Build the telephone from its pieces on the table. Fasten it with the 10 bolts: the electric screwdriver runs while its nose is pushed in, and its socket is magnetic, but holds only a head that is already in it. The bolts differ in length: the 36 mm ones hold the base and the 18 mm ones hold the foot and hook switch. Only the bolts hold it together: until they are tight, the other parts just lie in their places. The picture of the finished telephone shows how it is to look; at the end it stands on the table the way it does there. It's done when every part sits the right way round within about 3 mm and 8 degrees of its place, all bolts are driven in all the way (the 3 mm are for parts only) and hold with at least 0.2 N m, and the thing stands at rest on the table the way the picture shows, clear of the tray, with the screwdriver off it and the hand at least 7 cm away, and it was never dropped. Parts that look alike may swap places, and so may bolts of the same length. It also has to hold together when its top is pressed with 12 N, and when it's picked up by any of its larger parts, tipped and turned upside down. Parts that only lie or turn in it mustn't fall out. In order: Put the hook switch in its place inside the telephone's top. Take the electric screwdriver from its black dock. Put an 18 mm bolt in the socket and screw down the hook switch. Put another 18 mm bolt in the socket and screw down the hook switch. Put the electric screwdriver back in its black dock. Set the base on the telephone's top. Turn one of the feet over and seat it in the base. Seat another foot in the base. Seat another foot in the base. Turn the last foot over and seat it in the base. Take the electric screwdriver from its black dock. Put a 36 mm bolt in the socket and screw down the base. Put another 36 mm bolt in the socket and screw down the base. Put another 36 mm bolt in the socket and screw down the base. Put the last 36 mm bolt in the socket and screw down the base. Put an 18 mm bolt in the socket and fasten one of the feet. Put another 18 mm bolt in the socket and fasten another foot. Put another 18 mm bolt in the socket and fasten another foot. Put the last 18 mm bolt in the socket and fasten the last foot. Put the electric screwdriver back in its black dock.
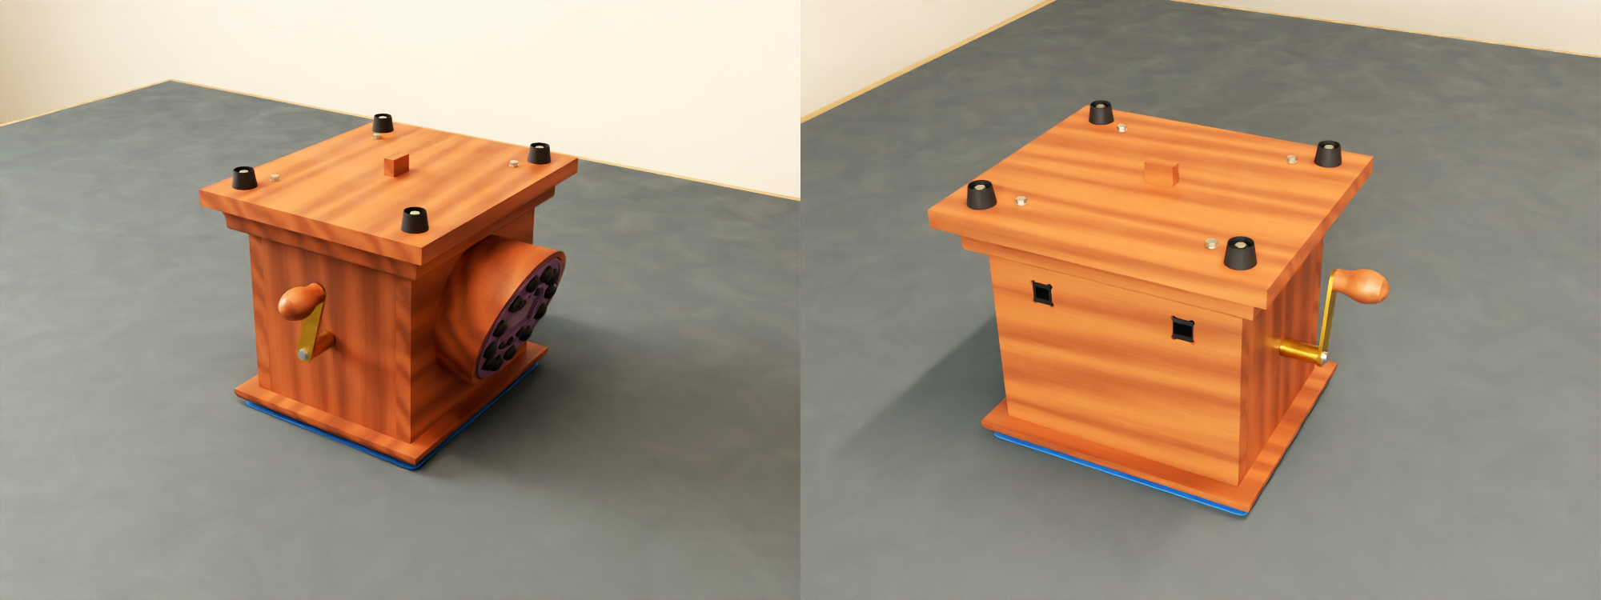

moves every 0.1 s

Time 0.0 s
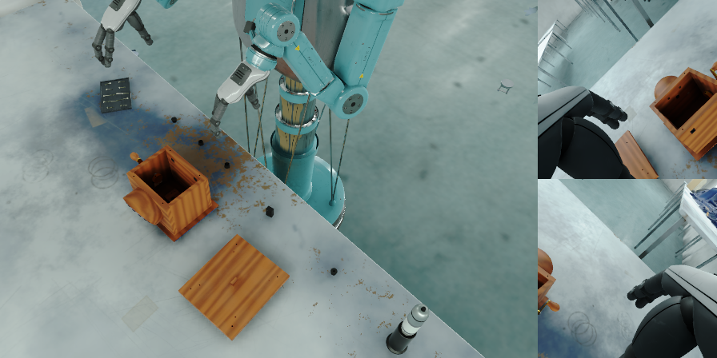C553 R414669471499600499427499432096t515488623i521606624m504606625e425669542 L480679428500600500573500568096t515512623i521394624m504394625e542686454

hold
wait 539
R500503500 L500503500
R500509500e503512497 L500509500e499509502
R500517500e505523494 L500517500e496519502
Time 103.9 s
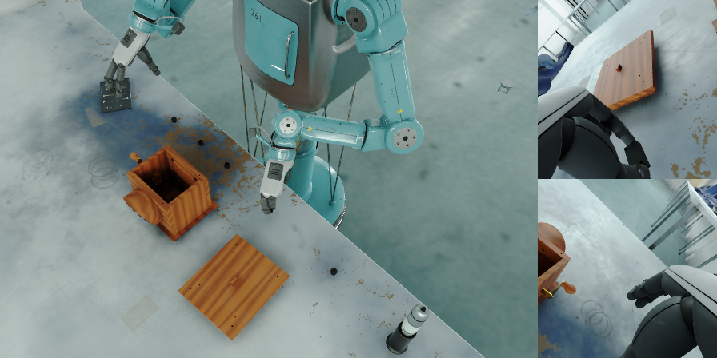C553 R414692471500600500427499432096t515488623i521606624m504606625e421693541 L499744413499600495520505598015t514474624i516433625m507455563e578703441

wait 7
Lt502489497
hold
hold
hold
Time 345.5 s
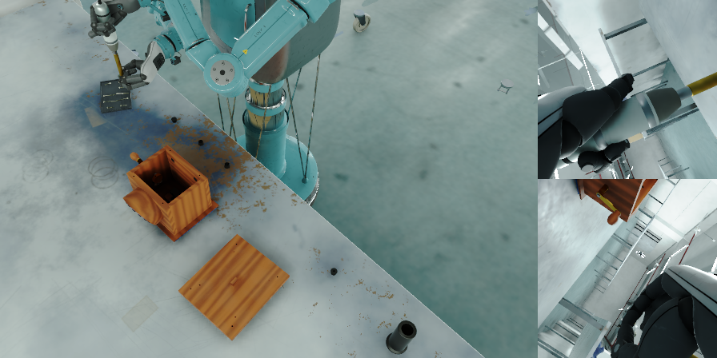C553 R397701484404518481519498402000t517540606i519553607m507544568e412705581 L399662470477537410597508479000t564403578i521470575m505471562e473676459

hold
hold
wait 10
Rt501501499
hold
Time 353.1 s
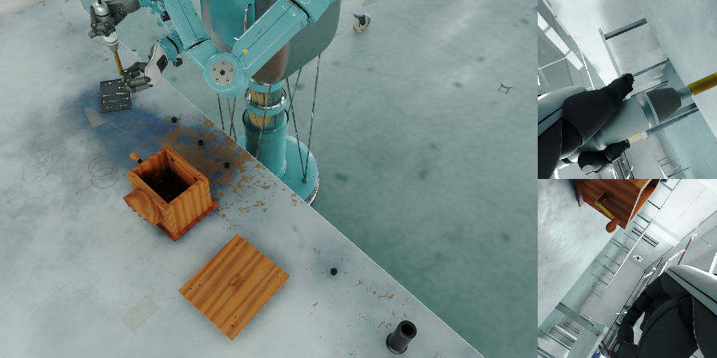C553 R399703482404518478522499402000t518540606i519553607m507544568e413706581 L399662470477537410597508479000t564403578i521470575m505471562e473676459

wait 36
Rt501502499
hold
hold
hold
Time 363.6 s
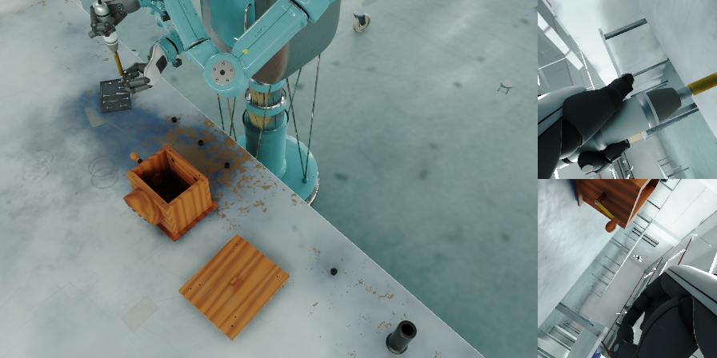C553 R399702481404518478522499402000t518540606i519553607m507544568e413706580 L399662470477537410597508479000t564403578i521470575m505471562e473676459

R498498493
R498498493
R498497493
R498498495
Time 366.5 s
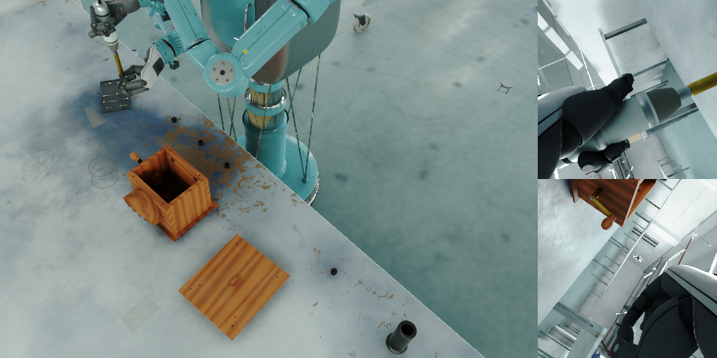C553 R398701478404518478522499402000t518540606i519553607m507544568e413705577 L399662470477537410597508479000t564403578i521470575m505471562e473676459

hold
hold
hold
hold
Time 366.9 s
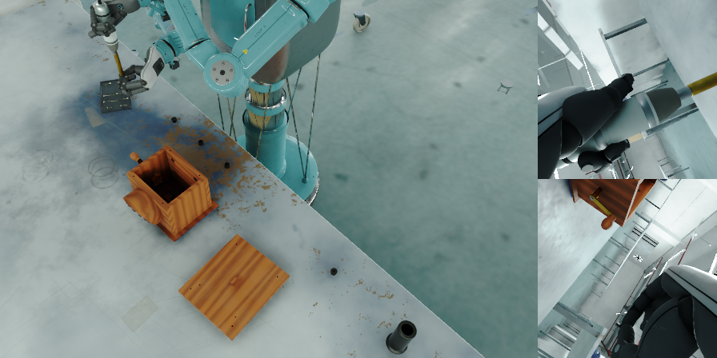C553 R398701478404518478522499402000t517540606i519553607m507544568e413705577 L399662470477537410597508479000t564403578i521470575m505471562e473676459

hold
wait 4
Rt501501499
hold
hold
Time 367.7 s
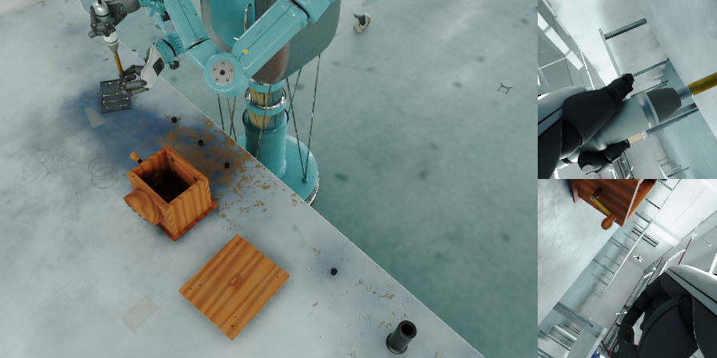C553 R398701478404518478522499402000t517540606i519553607m507544568e413705577 L399662470477537410597508479000t564403578i521470575m505471562e473676459

hold
hold
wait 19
R500500501
R500500502500499500500
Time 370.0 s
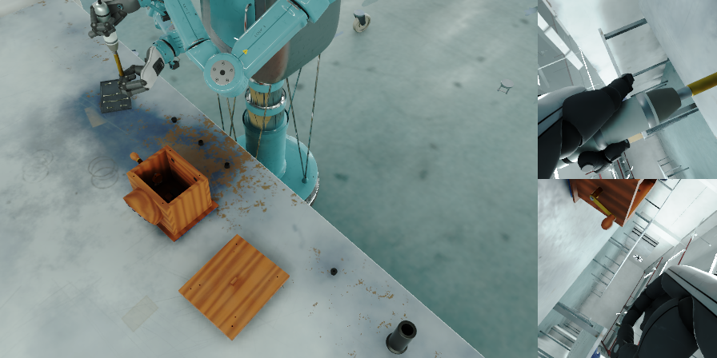C553 R398701478404518478522499402000t518540606i519553607m507544568e413705577 L399662470477537410597508479000t564403578i521470575m505471562e473676459

R501499504499498500500
R502498506499497500500
R503498507499497500500
R503499508499497500500
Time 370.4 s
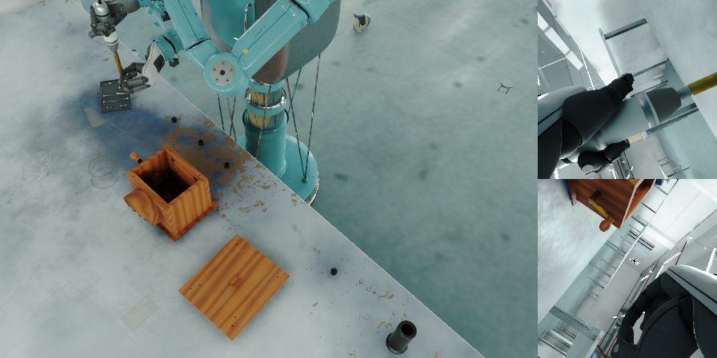C553 R398701480405518475525497403000t518540606i519553607m507544568e411705580 L399662470477537410597508479000t564403578i521470575m505471562e473676459

R503499507499497500500
R503498506500497500500
R502497505500497500500
R501496503
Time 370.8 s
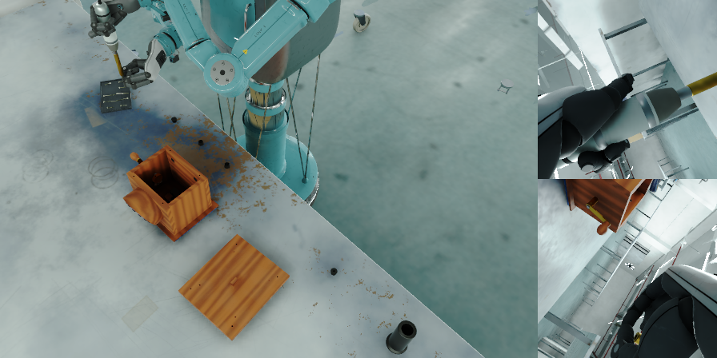C553 R399700482406518470530497405000t518540606i519553607m507544568e410704584 L399662470477537410597508479000t564403578i521470575m505471562e473676459

R500497502
R500498501500499500500
R500498500500497500500
R500498500500496500500
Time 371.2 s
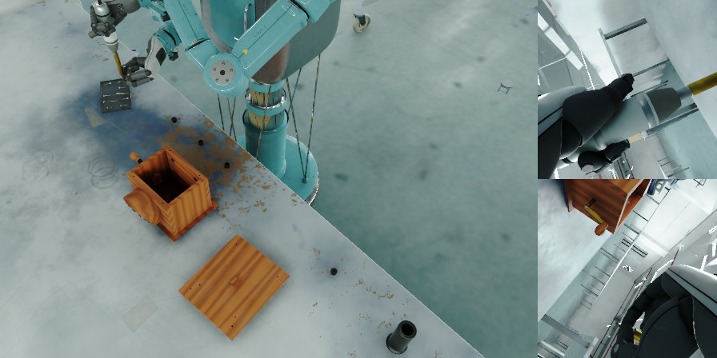C553 R400699483407518468532497405000t518540606i519553607m507544568e408704585 L399662470477537410597508479000t564403578i521470575m505471562e473676459

R500499500500495500500
R500499500500496500500
R501499500
hold
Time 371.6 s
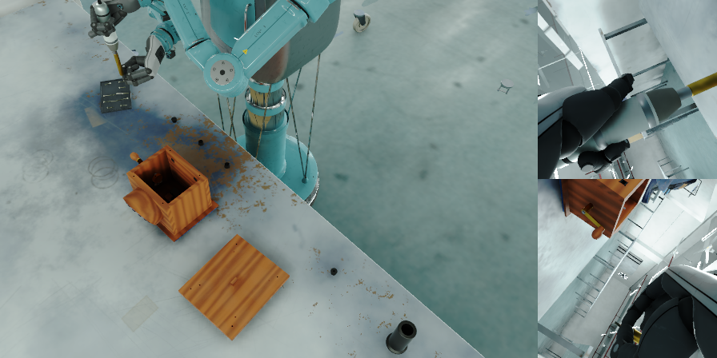C553 R400699482409518463537497407000t518540606i519553607m507544568e406702587 L399662470477537410597508479000t564403578i521470575m505471562e473676459

R500500501500502500500
R499500501500504500500
R499500501500505500500
R499499500500506500500
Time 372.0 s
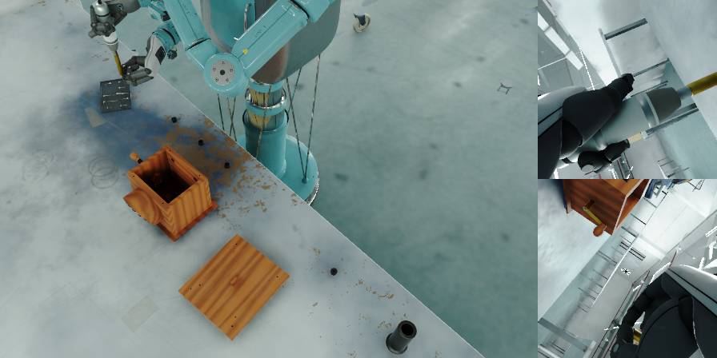C553 R399699483407518467533497406000t518540606i519553607m507544568e408703586 L399662470477537410597509479000t564403578i521470575m505471562e473676459

R499500499500507500500
R500500498500507500500
R501500498500505500500
R501499499500503500500e502501493
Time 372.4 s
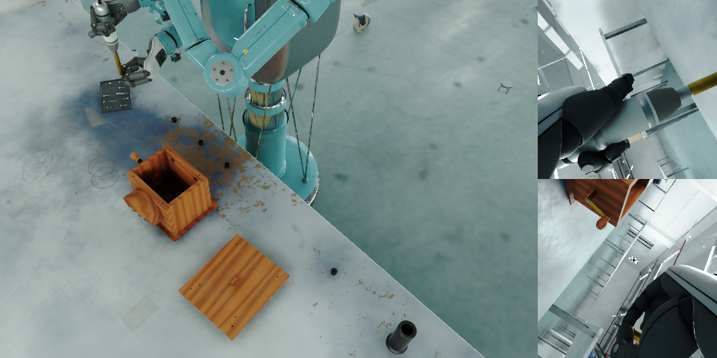C553 R399699482405518476524497403000t518540606i519553607m507544568e412705582 L399662470477537410597509479000t564403578i521470575m505471562e473676459

R502499500
R502499500500499500500
R502500500500497500500
R502500502500495500500
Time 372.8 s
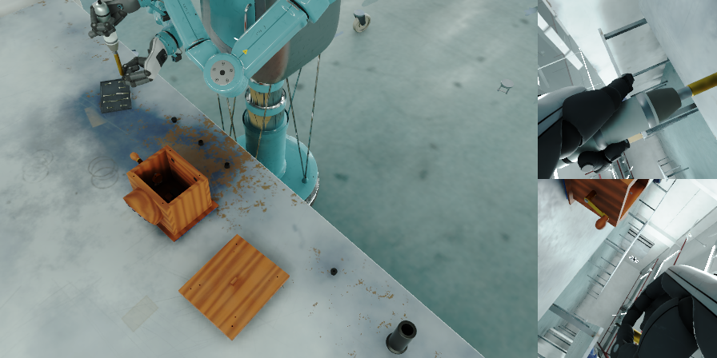C553 R400698482405518476524497403000t518540606i519553607m507544568e411705581 L399662470477537410597508479000t564403578i521470575m505471562e473676459

R500500502500493500500
R499500502500493500500
R498500502500494500500
R499500501500494500500
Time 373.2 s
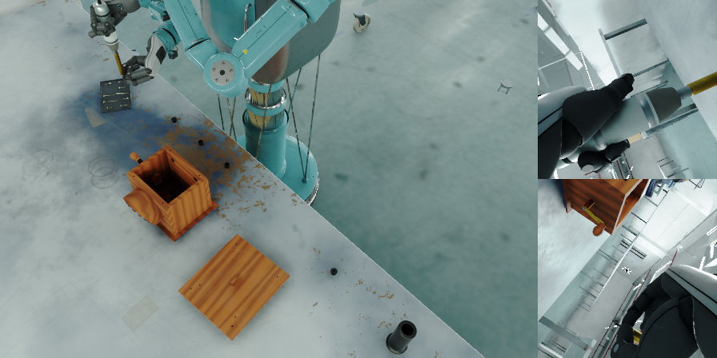C553 R400698483408518466534497406000t518540605i519553607m507544568e407703586 L399662470477537410597508479000t564403578i521470575m505471562e473676459

R499499500
R499499500500498500500
R499499499500500500500
R500499499500503500500
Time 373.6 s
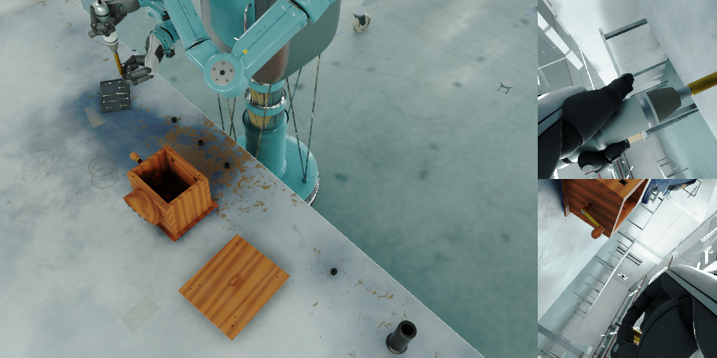C553 R399698483409518463537497407000t518540605i519553607m507544568e405702587 L399662470477537410597509479000t564403578i521470575m505471562e473676459

R501500499500504500500
R501500500500505500500
R501501500500504500500
R500503500500503500500
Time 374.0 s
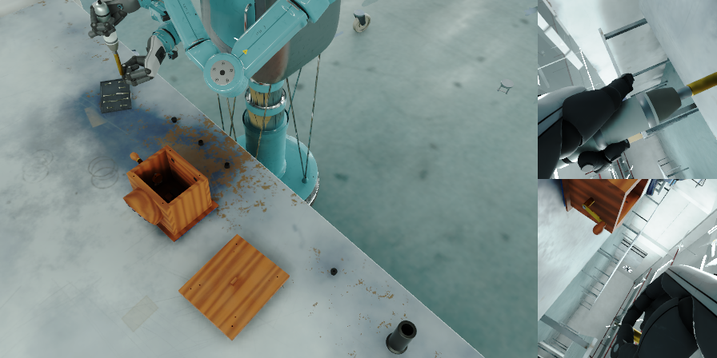C553 R400698483407518469531497405000t518540605i519553607m507544568e408704584 L399662470477537410597509479000t564403578i521470575m505471562e473676459

R500505500
R500506500
R500507501
R500508501
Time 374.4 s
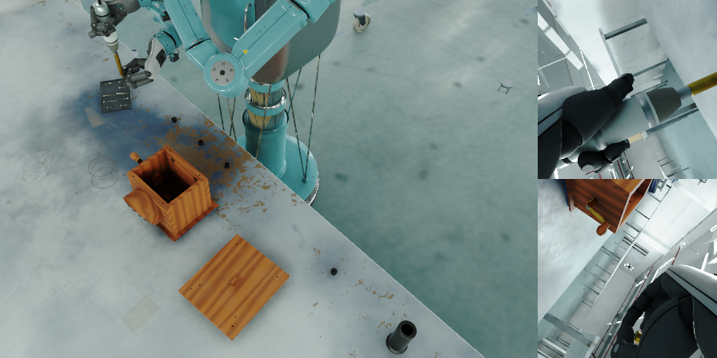C553 R400700483406518470530497405000t518540605i519553607m507544568e409704585 L399662470477537410597508479000t564403578i521470575m505471562e473676459

R500507500
R500505500
Rt500501500i500499500
R500501500
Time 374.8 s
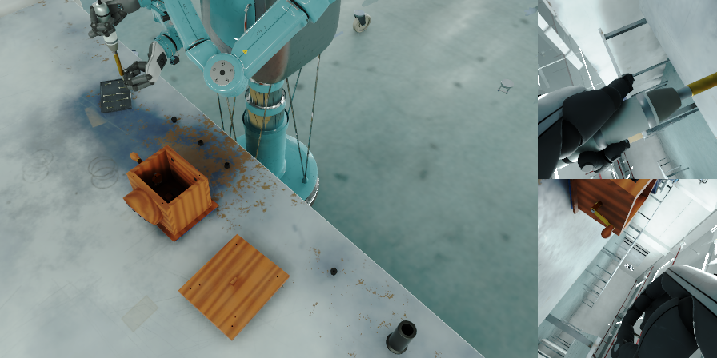C553 R399703483406518470530497405000t518541605i519552607m507544568e410705585 L399662470477537410597508479000t564403578i521470575m505471562e473676459

R500500500
hold
hold
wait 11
R503500501
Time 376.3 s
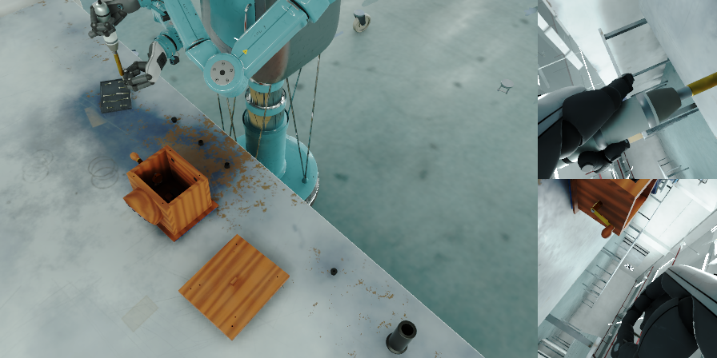C553 R399703483406518470530497405000t518541605i519552607m507544568e410705585 L399662470477537410597508479000t564403578i521470575m505471562e473676459

R509500502t500499500i500501500m500500502
R517499504t499495501i499505500m500501503
R524497507t500493501i499508500m499501504
R523497507m500500502
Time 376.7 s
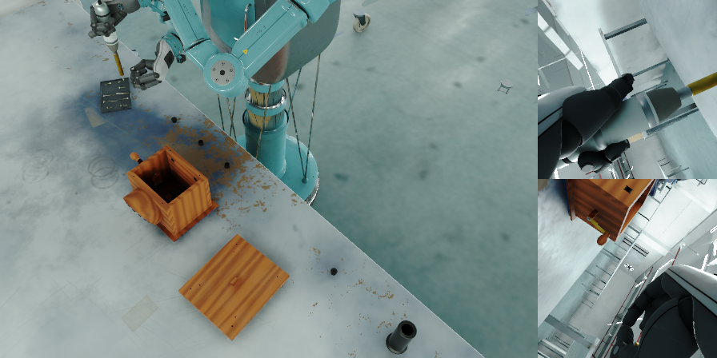C553 R406702485406518470530497405000t517537606i519557607m507544571e414706586 L399662470477537410597508479000t564403578i521470575m505471562e473676459

R513498504m500500502
hold
Rm500500502
hold
Rm500499501
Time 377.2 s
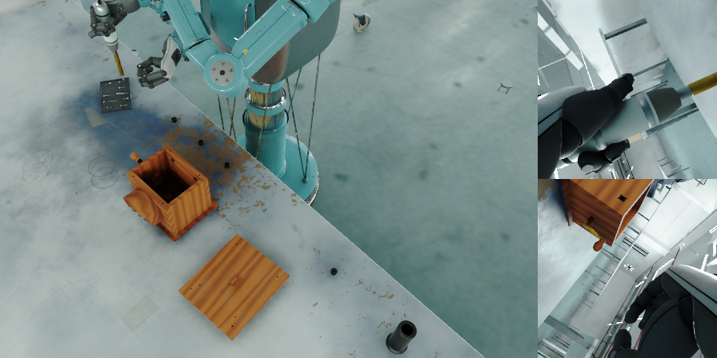C553 R409702486406518470530497405004t518534606i518560607m507544574e416707586 L399662470477537410597508479000t564403578i521470575m505471562e473676459

hold
hold
hold
hold
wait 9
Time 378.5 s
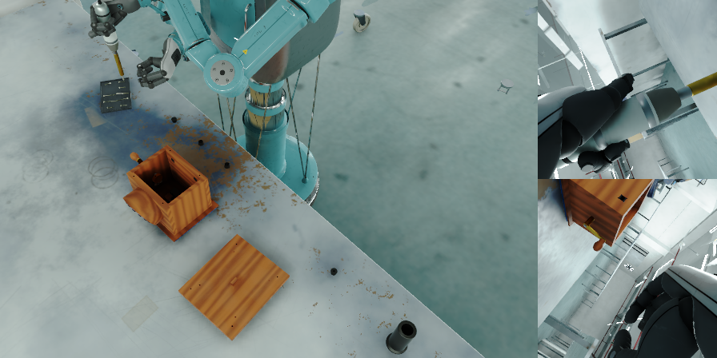C553 R409702486406518470530497405003t518534606i518560607m507543574e416707586 L399662470477537410597508479000t564403578i521470575m505471562e473676459

hold
hold
hold
hold
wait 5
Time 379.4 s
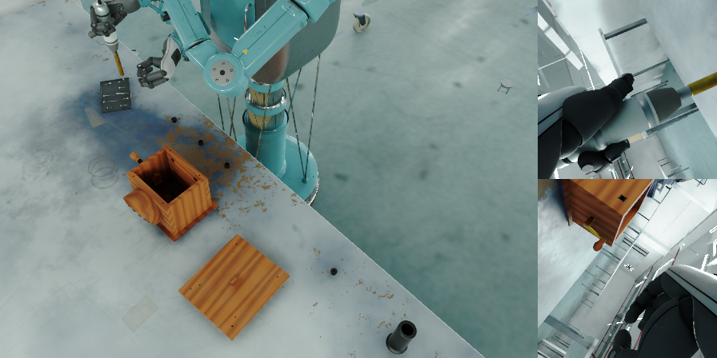C553 R409702486406518470530497405003t518534606i518560607m507543574e416707586 L399662470477537410597508479000t564403578i521470575m505471562e473676459

hold
hold
hold
hold
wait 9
